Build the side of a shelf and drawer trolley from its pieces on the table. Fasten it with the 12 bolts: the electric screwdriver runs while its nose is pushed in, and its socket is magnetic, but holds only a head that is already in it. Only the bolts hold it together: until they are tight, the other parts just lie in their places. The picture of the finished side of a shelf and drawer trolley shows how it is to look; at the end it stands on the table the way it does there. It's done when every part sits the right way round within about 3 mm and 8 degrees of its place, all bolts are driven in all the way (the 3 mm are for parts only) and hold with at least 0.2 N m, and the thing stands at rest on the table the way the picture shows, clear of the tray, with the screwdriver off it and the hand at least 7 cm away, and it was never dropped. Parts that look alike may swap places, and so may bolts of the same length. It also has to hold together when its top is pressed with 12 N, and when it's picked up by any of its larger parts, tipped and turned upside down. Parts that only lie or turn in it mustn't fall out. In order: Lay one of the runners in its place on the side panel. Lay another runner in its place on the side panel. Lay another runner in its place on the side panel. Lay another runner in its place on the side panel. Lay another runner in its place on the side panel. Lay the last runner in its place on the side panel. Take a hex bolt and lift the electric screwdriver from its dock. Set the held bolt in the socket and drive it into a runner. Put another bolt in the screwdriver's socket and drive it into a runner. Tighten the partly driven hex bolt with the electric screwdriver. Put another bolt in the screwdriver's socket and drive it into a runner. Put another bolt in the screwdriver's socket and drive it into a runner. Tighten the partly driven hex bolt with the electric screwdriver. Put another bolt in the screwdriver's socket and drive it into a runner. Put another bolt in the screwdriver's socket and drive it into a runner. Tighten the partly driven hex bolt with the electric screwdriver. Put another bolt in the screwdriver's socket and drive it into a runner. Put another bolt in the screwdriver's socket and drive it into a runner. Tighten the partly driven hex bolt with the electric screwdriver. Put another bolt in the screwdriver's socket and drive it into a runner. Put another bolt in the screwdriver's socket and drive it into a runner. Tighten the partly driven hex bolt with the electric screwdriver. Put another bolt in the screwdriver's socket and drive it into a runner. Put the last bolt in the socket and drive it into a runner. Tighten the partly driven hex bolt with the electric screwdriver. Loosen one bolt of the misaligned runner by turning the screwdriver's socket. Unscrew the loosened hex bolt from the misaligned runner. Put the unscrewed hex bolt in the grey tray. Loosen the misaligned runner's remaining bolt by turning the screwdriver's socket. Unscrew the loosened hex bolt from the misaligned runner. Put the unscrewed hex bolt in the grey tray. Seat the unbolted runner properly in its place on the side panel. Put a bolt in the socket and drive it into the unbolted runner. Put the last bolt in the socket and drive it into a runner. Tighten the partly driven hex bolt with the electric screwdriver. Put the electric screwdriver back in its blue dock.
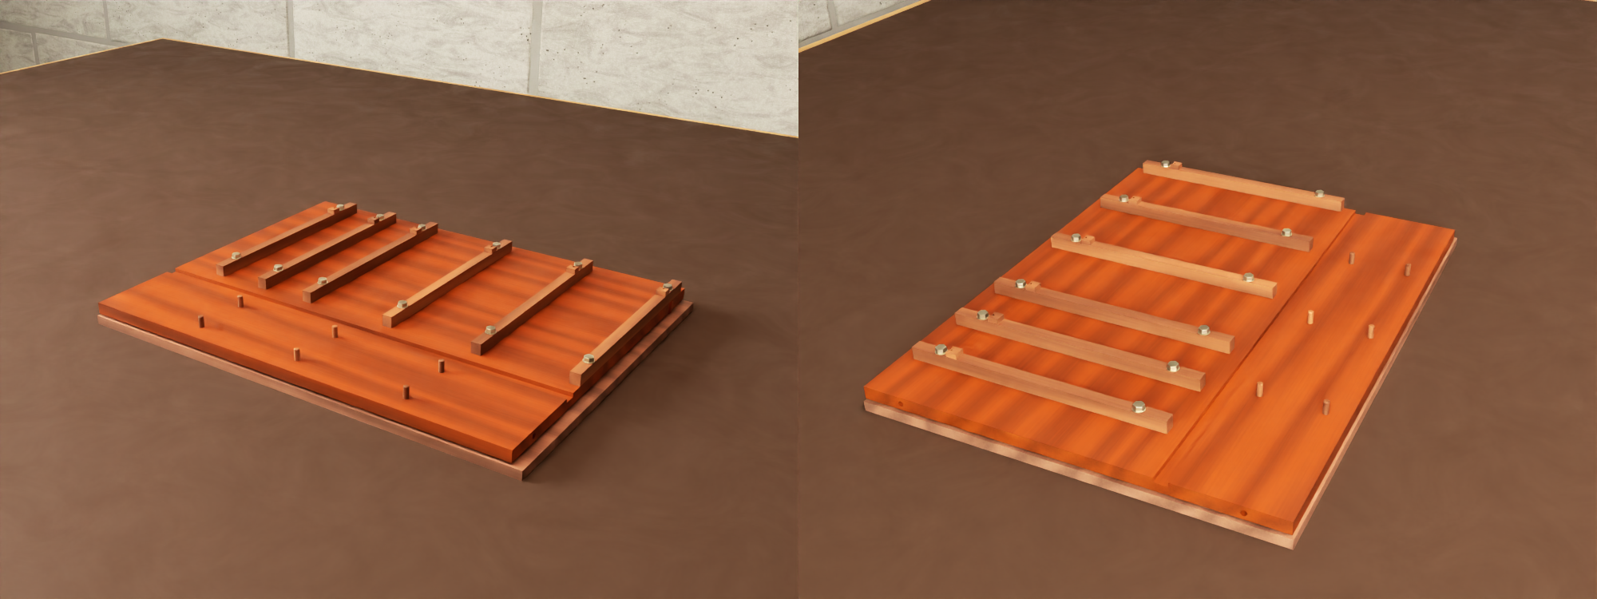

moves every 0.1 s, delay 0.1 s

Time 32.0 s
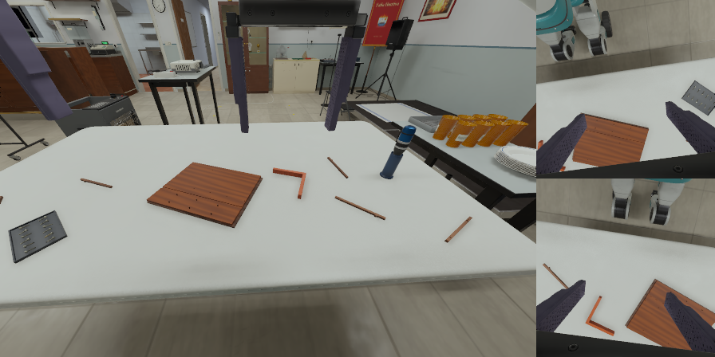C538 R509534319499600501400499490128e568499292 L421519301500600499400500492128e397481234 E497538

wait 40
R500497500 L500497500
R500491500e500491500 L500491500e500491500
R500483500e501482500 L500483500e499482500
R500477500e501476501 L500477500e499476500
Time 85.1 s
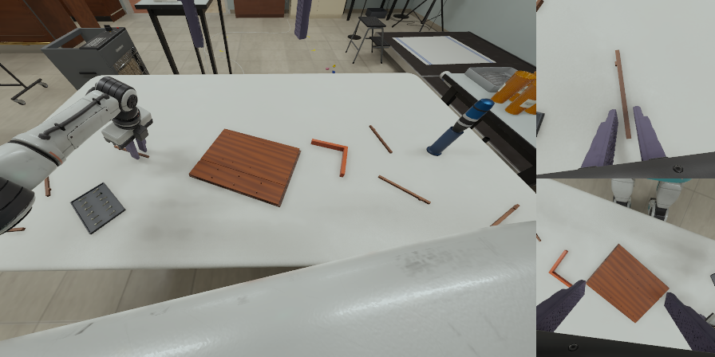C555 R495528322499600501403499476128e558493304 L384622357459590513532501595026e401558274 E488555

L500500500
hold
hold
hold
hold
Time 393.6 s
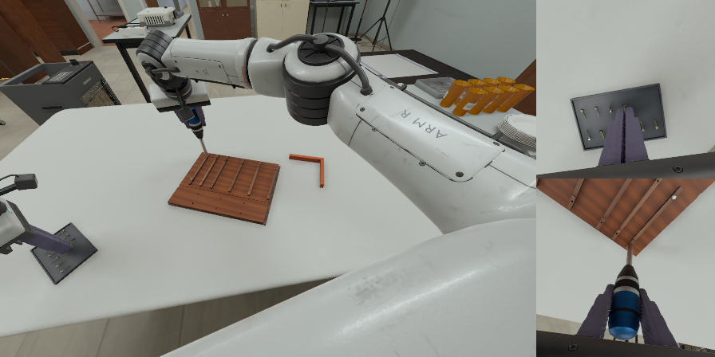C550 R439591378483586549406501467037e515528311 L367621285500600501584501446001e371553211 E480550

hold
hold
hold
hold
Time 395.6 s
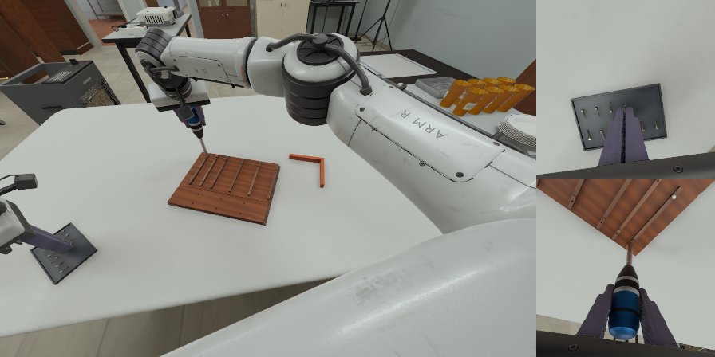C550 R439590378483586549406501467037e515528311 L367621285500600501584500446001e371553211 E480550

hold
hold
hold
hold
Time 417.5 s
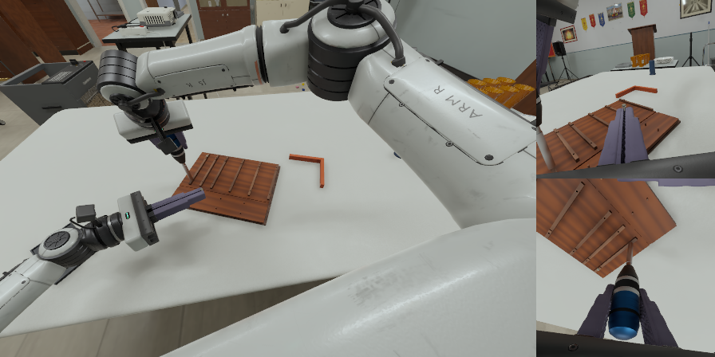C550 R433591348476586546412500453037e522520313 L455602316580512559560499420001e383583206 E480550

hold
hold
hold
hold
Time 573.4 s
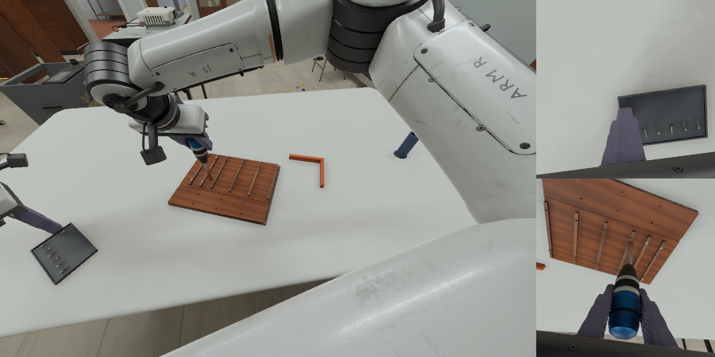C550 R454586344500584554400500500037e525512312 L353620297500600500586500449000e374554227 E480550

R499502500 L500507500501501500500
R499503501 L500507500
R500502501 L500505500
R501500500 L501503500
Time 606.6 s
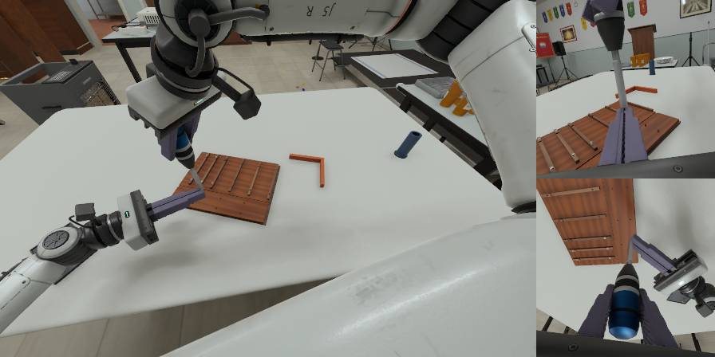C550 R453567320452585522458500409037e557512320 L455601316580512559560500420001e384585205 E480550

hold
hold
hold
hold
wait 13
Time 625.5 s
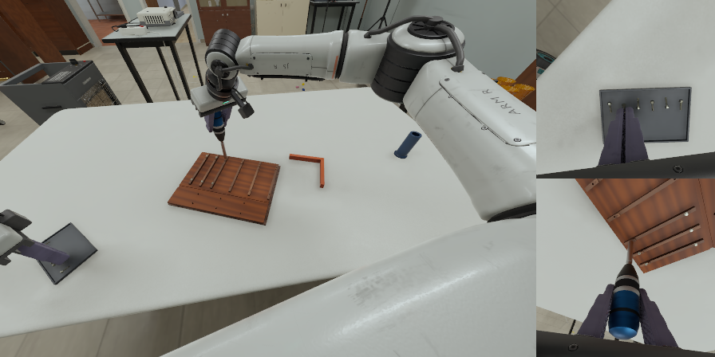C550 R457590374465584541424500435037e550527324 L370621281500600499409501541001e372559205 E480550

R498499501
R501500501
R502500500
R502500498
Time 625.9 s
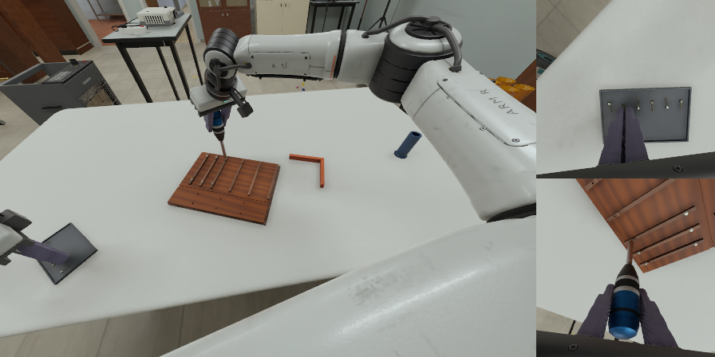C550 R457590374465585541424500435037e550527324 L370621281500600499409501541001e372559205 E480550

R500499497
R498500499
R497500501
R500500502
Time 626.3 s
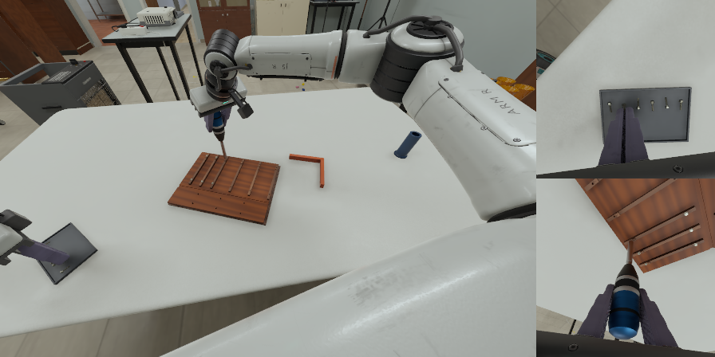C550 R457590374466584541424500435037e550527324 L370621281500600499409500541001e372559205 E480550

R502500501
R502500500
hold
hold
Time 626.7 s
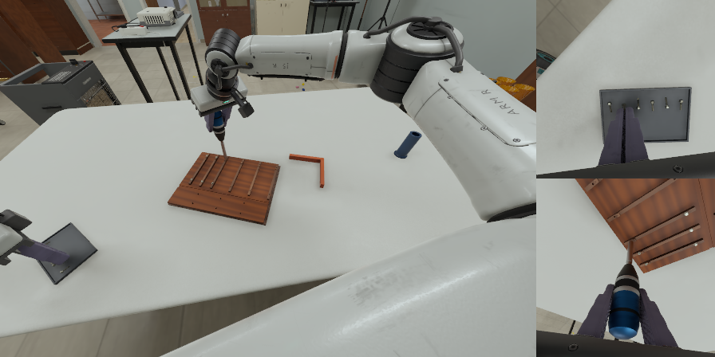C550 R457590374465584541424500435037e550527324 L370621281500600499409501541001e372559205 E480550

hold
hold
hold
hold
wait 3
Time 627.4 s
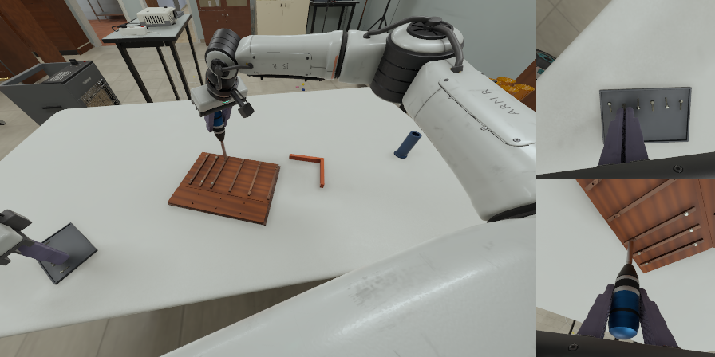C550 R457590374465584541424500435037e550527324 L370621281500600499409501541001e372559205 E480550

hold
hold
hold
hold
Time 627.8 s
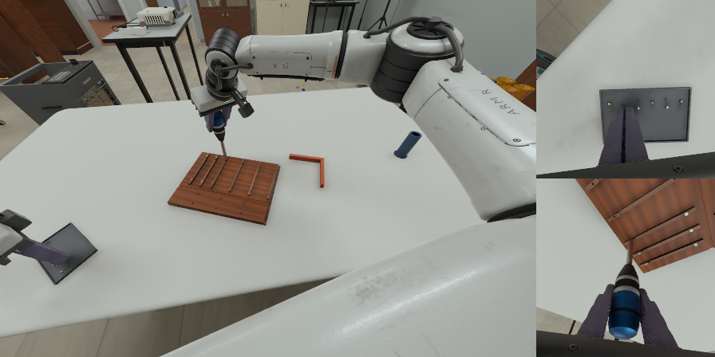C550 R457590374465584541424500435037e550527324 L370621281500600499409501541001e372559205 E480550

hold
hold
hold
hold
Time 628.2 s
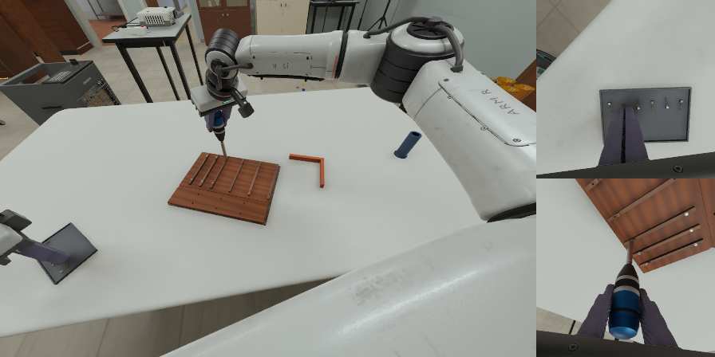C550 R457590374465584541424500435037e550527324 L370621281500600499409501541001e372559205 E480550

hold
hold
hold
hold
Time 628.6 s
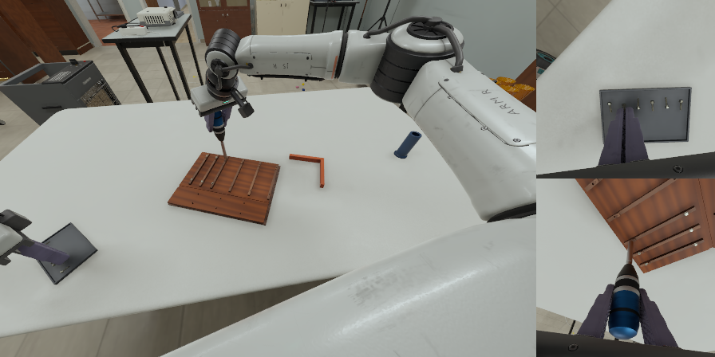C550 R457590374465584541424500435037e550527324 L370621281500600499409501541001e372559205 E480550

hold
hold
hold
hold
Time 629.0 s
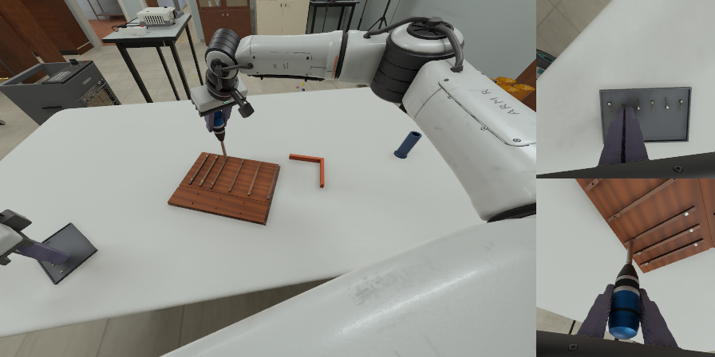C550 R457590374465584541424500435037e550527324 L370621281500600499409501541001e372559205 E480550

hold
hold
hold
hold
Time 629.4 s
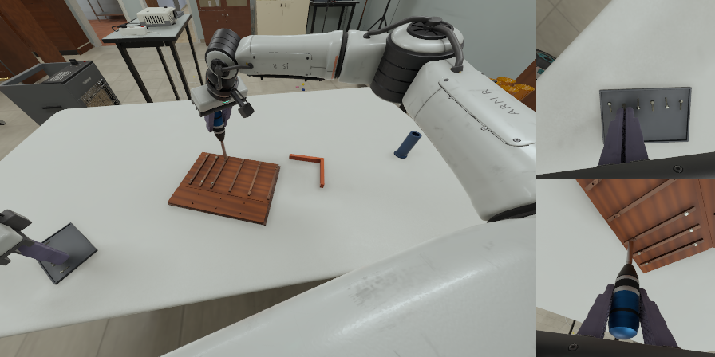C550 R457590374465584541424500435037e550527324 L370621281500600499409501541001e372559205 E480550

hold
hold
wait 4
R500501500 L500494500
R500503499 L500485500500499500500
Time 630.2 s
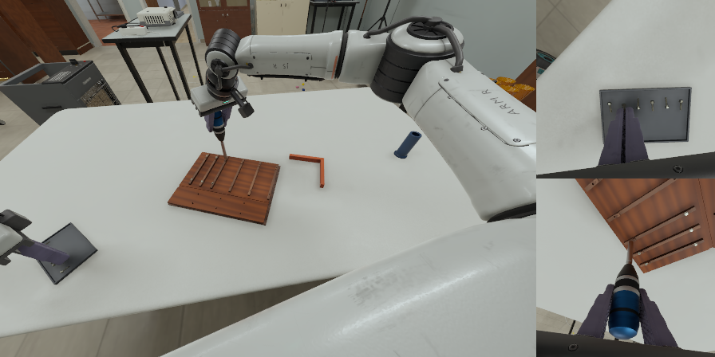C550 R457590374465584541424500435037e550527324 L370621281500600499409501541001e372559205 E480550

R499505500 L505477501500496498500
R499507500 L511473504501493496500
L516479506501489493500
R500506500 L519491508501486491500
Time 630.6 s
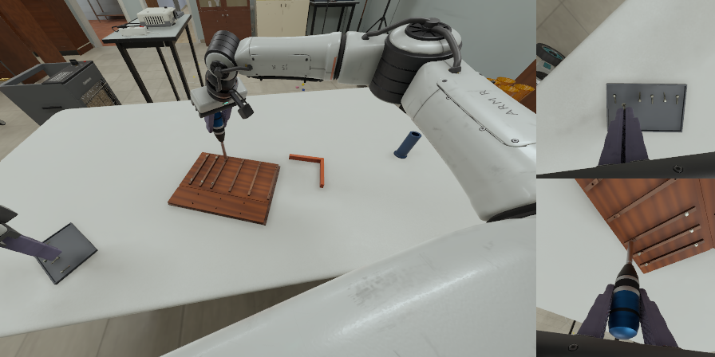C550 R457590374465584541424500435037e550527324 L372612282503600501407502536001e371557206 E480550

L520498509501485490500e500501503
Re499499500 L521500509500485489500
L522500510500485489500
L522500510500485489500
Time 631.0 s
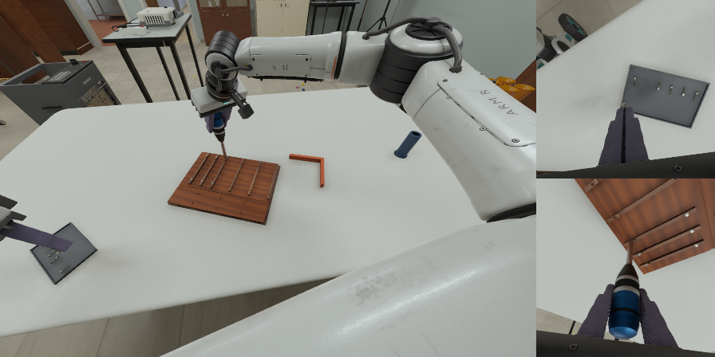C550 R457590374465584541424500435037e550527324 L380609286517598504402516514001e371558208 E480550

L522499509499485489500
L521498509498485489500
R500505500 L521498509497485489500
R500506500 L522499509497486489500
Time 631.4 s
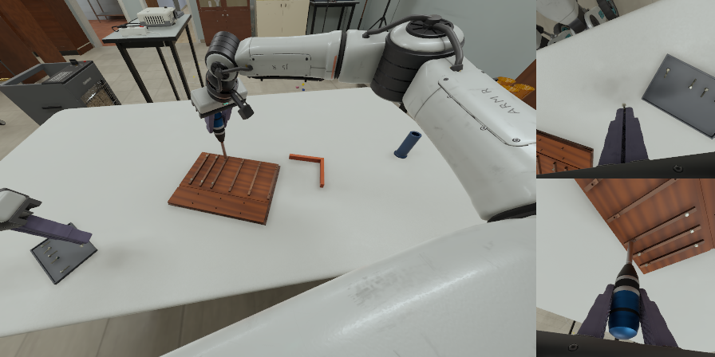C550 R457590374465584541424500435037e550526324 L389609290532595509406532491001e372560209 E480550

L522498510497486489500
L521498510496486488500
L521498509496487488500
L522498510495487488500
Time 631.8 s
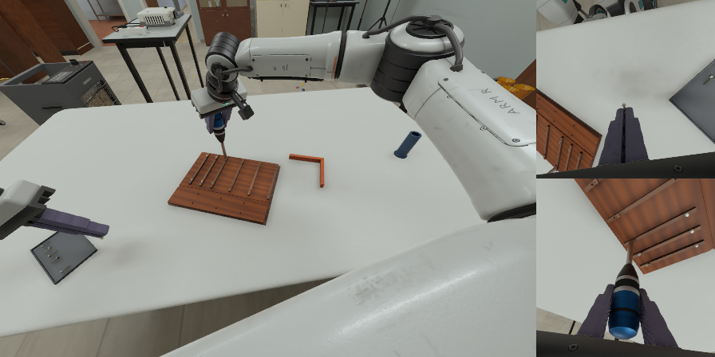C550 R457591374465584541424500435037e550526324 L398608294545588512417547469001e373563211 E480550

L522498509494487488500
L521499509494487488500
R499506500 L520498509494487488500
L520497509494488488500
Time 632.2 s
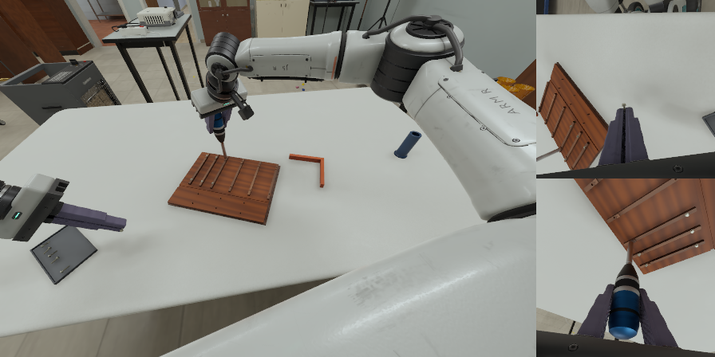C550 R457591374465584541424500435037e550526324 L408608298558580516435557450001e375566212 E480550

L520498509493489488500
R500505500500500500500 L520498509492489488500
L520497508492489488500
L521497507492489487500
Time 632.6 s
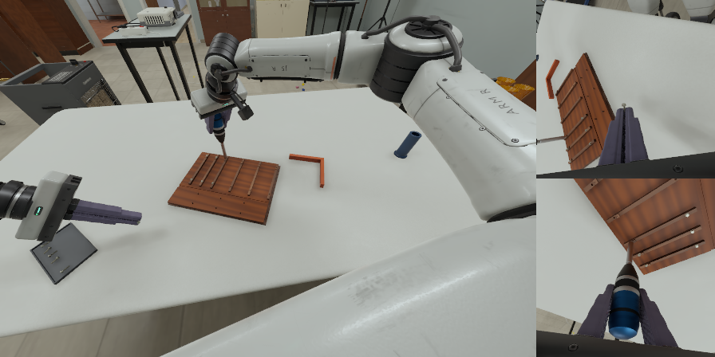C550 R457591374466584541424500435037e550526324 L416607301569570519457561433001e376570214 E480550

L521497507491490487500
L521497508490491487500
R500506501 L521497509490491487500e504506505
L520497509491491487500
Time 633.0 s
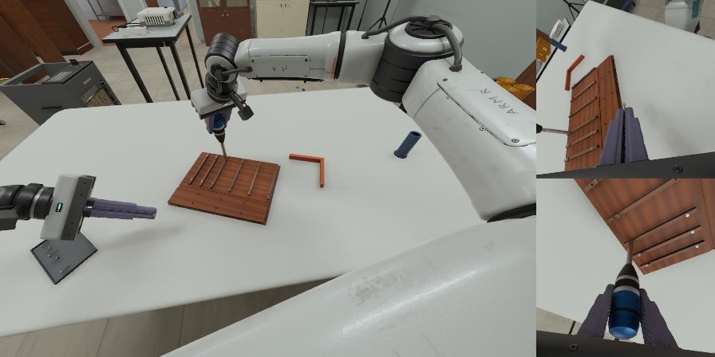C550 R457591374466584541424501435037e550526324 L426606305578558522480557420001e378574215 E480550

L519497509490492487500
R500505500 L519498509489493487500
L520498509489493487500
L520497509489493487500
